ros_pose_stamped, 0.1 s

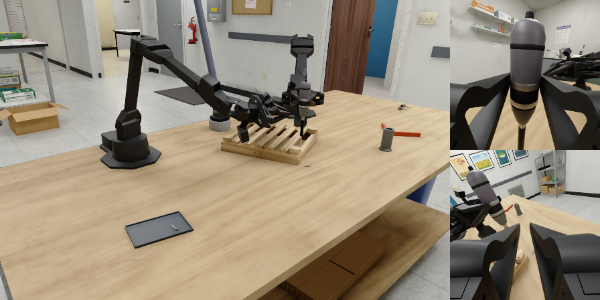R 506 -138 209, 38 90 -20, 88 -42 -23, 13. L 486 -23 230, 66 -74 13, -75 -67 0, 35. Camera 1199 -961 512, -71 59 -37, 64 77 0
right_pose: {position: {x: 0.5060, y: -0.1376, z: 0.2088}, orientation: {x: -0.692, y: -0.350, z: -0.480, w: 0.410}}
right_gripper: {position: 0.0128}
left_pose: {position: {x: 0.4863, y: -0.0234, z: 0.2301}, orientation: {x: 0.602, y: -0.271, z: 0.686, w: 0.305}}
left_gripper: {position: 0.0347}

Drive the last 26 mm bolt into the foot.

right_pose: {position: {x: 0.5140, y: -0.1771, z: 0.1928}, orientation: {x: -0.731, y: -0.351, z: -0.425, w: 0.404}}
right_gripper: {position: 0.0130}
left_pose: {position: {x: 0.4867, y: -0.0242, z: 0.2222}, orientation: {x: 0.601, y: -0.270, z: 0.687, w: 0.307}}
left_gripper: {position: 0.0247}
